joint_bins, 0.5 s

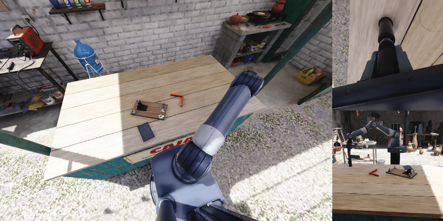R joints 59 72 37 0 62 -4, 416 -578 924, 8 -12 -99, 82 58 0, 32. Torso joints 590. Base. Camera 9 129 1604, 54 -17 -82, -31 -95 0

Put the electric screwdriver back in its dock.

128 131 128 128 125 128 1 128 128 128 128
